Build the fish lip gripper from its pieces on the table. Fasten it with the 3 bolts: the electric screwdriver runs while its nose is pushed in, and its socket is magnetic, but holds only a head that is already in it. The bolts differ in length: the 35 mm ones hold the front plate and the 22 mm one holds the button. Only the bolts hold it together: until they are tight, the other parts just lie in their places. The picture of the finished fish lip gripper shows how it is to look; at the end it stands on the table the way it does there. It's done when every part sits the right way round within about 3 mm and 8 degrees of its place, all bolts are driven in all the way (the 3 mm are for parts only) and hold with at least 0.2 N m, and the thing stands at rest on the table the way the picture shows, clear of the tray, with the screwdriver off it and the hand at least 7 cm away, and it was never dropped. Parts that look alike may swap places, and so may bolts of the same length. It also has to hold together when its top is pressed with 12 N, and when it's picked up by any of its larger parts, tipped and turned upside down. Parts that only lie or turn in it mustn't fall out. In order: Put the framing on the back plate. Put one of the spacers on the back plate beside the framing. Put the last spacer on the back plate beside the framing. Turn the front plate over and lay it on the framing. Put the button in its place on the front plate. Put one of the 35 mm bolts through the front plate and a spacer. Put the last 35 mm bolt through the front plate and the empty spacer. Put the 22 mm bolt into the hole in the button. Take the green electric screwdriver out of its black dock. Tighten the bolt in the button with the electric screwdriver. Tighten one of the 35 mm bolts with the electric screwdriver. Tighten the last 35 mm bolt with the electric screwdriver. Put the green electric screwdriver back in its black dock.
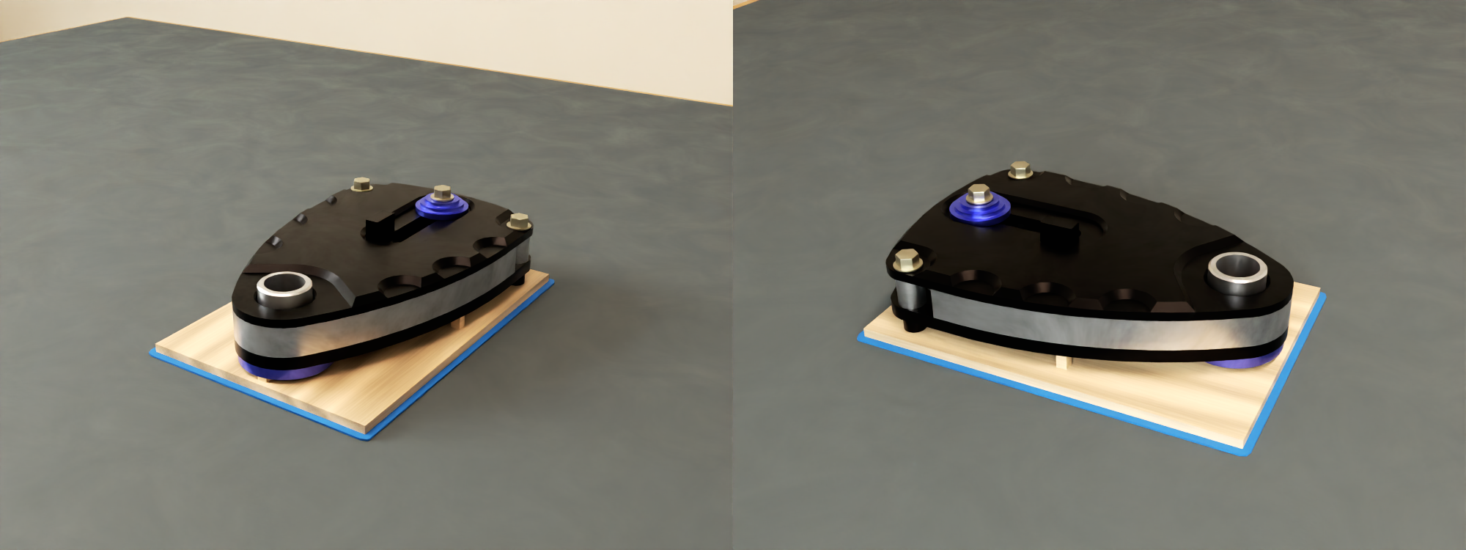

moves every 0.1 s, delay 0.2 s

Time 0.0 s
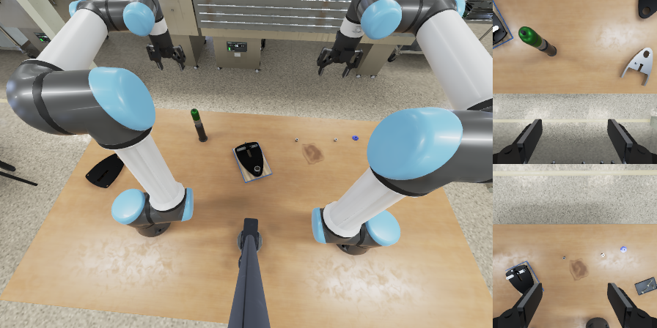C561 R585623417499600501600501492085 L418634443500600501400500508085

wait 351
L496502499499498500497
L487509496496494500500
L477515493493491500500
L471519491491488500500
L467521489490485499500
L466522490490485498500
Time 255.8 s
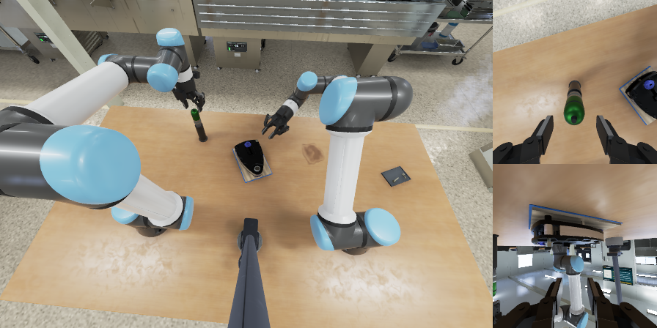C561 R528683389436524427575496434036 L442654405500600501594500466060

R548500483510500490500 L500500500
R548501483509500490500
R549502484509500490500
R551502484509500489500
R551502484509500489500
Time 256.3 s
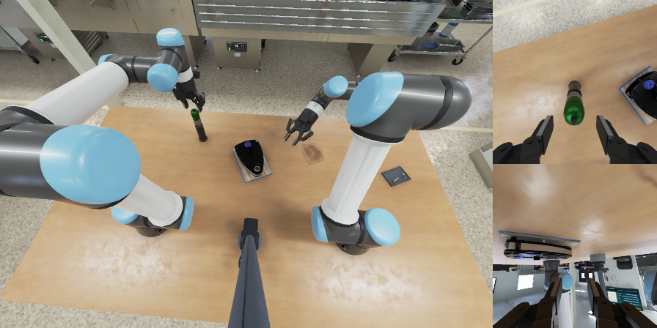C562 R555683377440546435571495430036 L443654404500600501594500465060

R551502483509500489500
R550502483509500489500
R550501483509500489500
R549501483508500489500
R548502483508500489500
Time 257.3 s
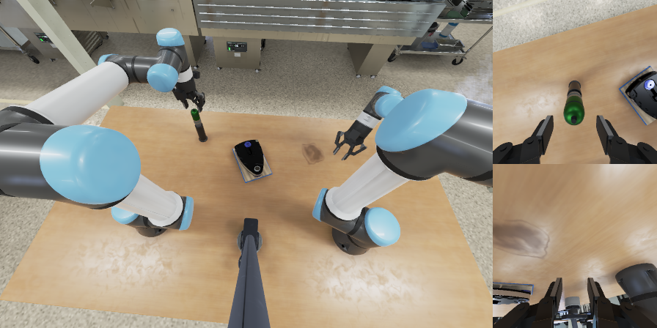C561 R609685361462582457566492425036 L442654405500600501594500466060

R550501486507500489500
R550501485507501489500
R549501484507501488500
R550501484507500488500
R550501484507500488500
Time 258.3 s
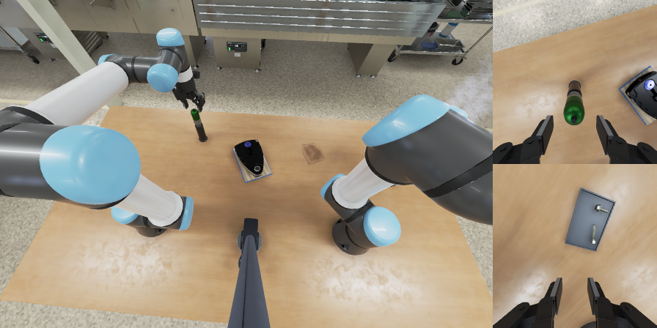C561 R664686344498599484559489420036 L442654405500600501594500466060

R518524495502500495500
R508524498
R503520499
R501512500
hold
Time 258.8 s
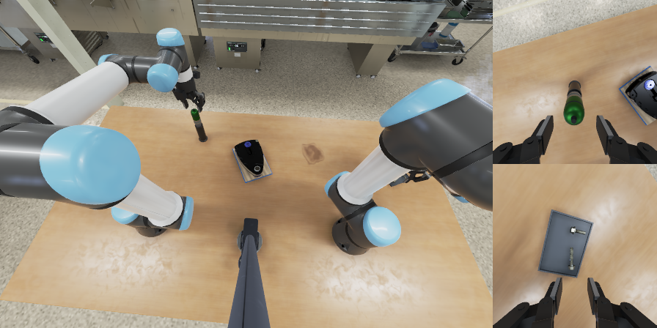C561 R675696339507599489557487419036 L442654405500600501594500466060

hold
hold
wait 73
R500500500501500500484
R500505500
R501512500
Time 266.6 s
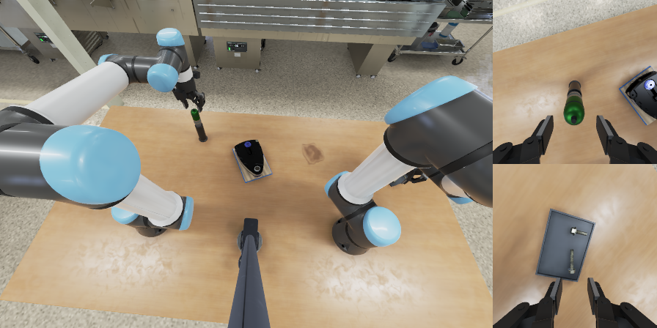C561 R675698339508599489557487419036 L442654405500600501594500466060

R501515500
R500514500
R500511500
R499509500
R500505500
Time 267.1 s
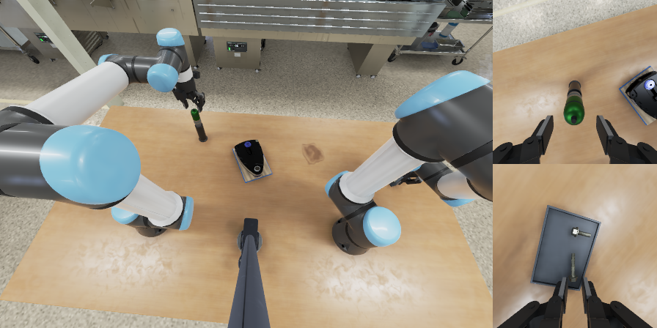C561 R676705339507599490557487419020 L442654405500600501594500466060

R500502500500500500480
hold
hold
hold
hold
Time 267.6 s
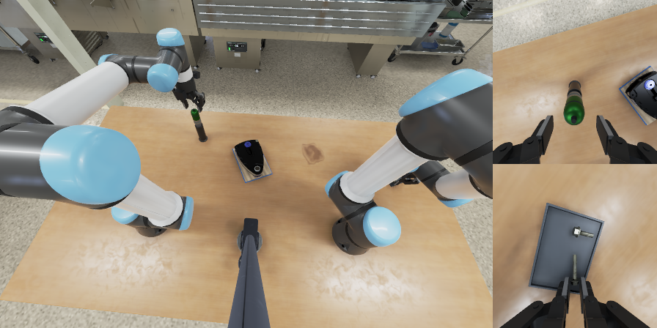C561 R676706339507599490557487419013 L442654405500600501594500466060

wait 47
R500494500
R500482500
R496471502499500501500
R490464504498499502500
R477467506497498504500
R463476508496497508500
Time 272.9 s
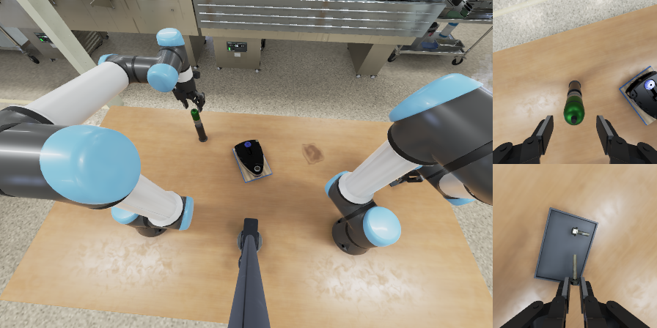C561 R675699340507599490557487419013 L442654405500600501594500466060

R455486510494496509500
R451493510494495510500
R449496511494495511500
R449496512493495511500
R451497513493496510500
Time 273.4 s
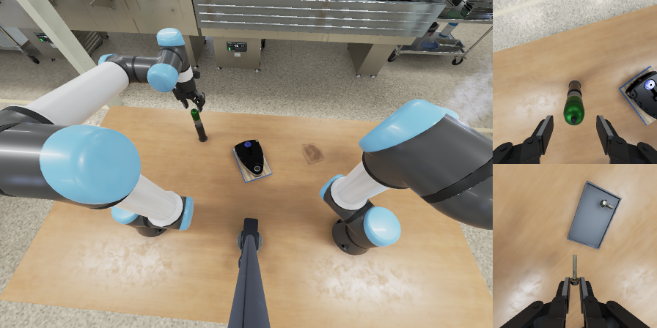C562 R655688341497598481563488423013 L443654404500600501594500465060

R449499513493496510500
R450499513493495510500
R451498513493495510500
R450498512493496510500
R450497512493496509500
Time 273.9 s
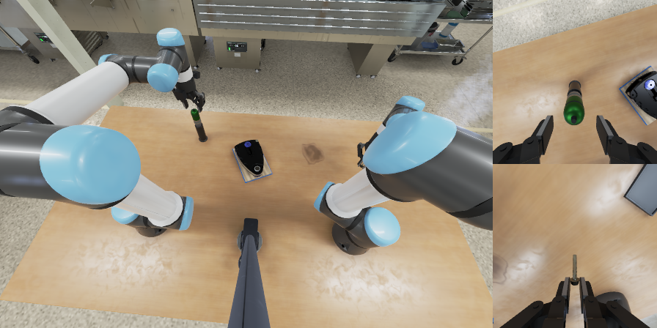C561 R627686351483593468572489432013 L442654405500600501594500466060

R451497512493496509500
R451498512492496509500
R451498512491496509500
R451498512492496509500
R451498512492496509500
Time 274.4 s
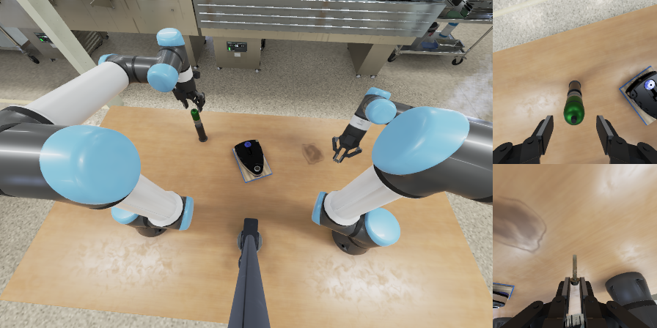C561 R600685358473584453579492440013 L442654405500600501594500466060

R451498511491496508500
R450498511491496508500
R449498511491496508500
R450498511491496507500
R451498512490496507500
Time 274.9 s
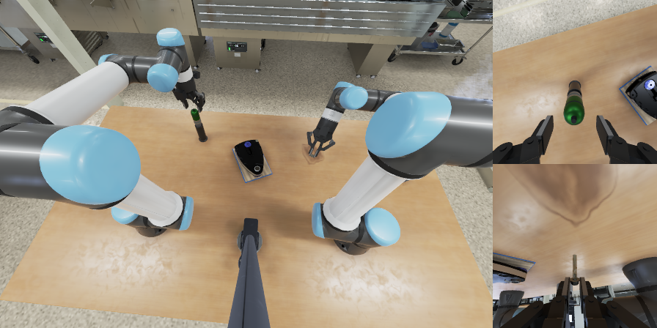C561 R573684364467572438585494448013 L442654405500600501594500466060

R452498512490496507500
R451497512490496507500
R451496512490496507500
R453497511490496506500
R453497511489496506500
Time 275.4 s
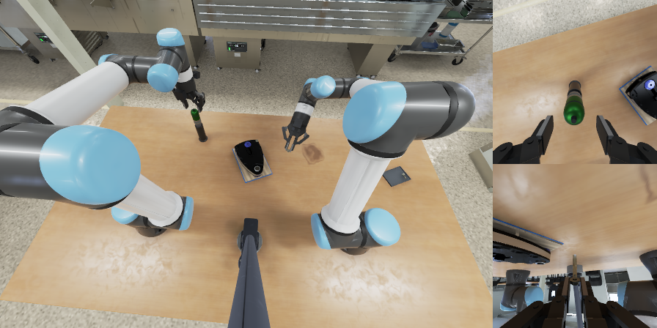C561 R546682370466556424590496457013 L442654405500600501594500466060

R452496512489496506500
R451496512489496506500
R450497512489496505500
R451498512489496505500
R452498512489496505500
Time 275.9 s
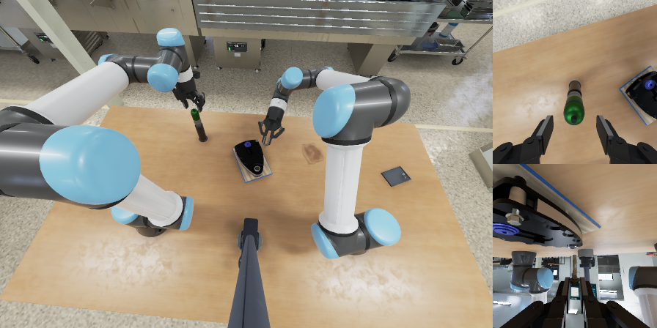C561 R520679377469538413594498466013 L442654405500600501594500466060

R454499512488496504500
R455501511488496504500
R464508507490497504500
R476517504493498502500
R487520502
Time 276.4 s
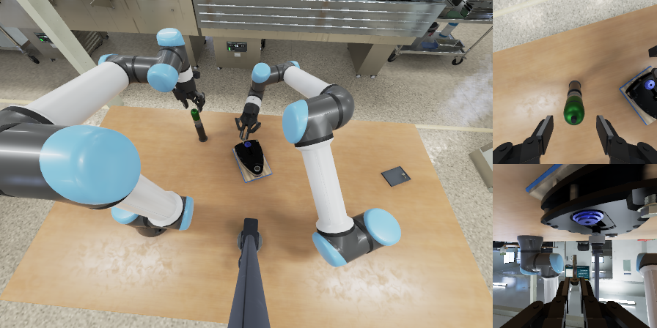C562 R495678382474519405597500474013 L443654404500600501594500465060

R494519500498500501500 L500500500
R498512500
R500506500
hold
hold
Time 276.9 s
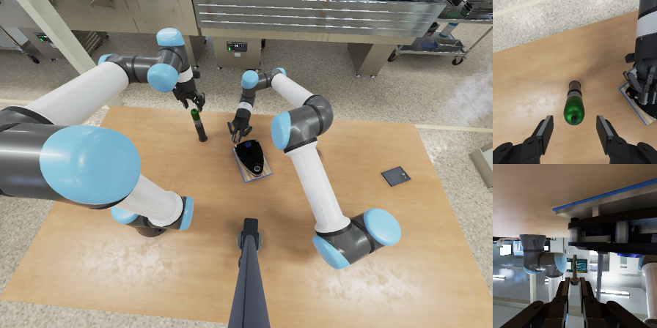C562 R488687383476512404597500476013 L443654404500600501594500465060

hold
hold
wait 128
R500502501500500499500
R499503502
R499503501
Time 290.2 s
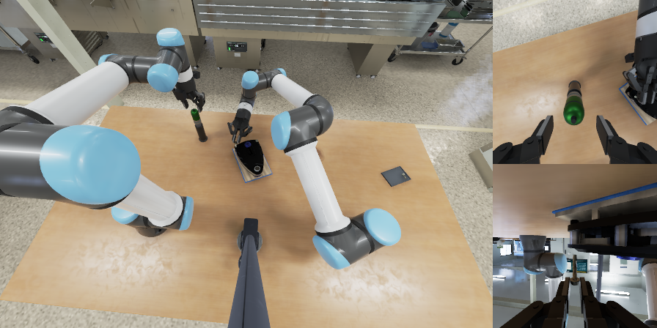C561 R488687385477513404597500477013 L442654405500600501594500466060

R500503500
R500504500
R500504500
R500503500
R500502500
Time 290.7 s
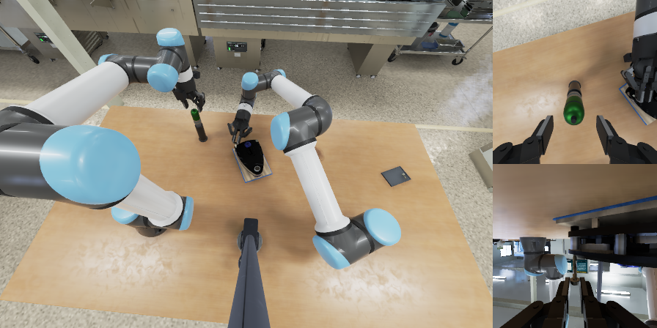C561 R488689385477513403597500477013 L442654405500600501594500466060

R500501501
hold
R499501500
R499501499
R500500499
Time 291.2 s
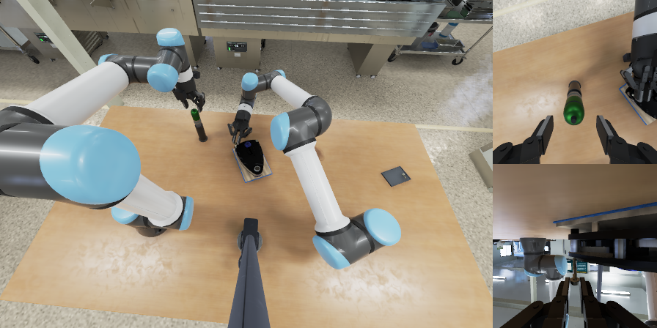C561 R488690385477513403597500477013 L442654405500600501594500466060

R501499499
hold
R501500500
R500501500
hold
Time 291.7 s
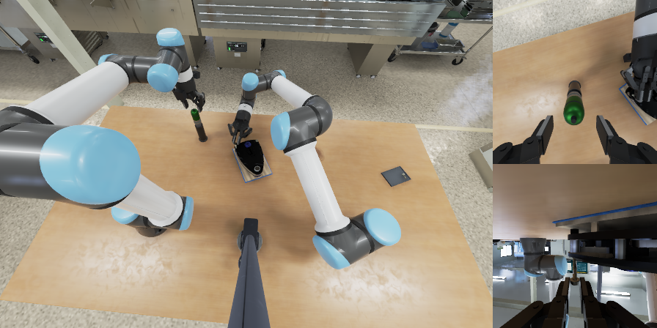C561 R488690385477513404597500477013 L442654405500600501594500466060

R500502500
R500502500
R500503500
R500503500
R500505500
